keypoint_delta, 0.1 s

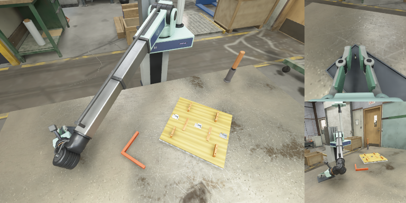R -469 638 336, -58 37 73, 79 0 62, 15. Base. Camera 670, -1 77 64, 100 1 0

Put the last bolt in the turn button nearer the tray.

R499502499505500504498500498
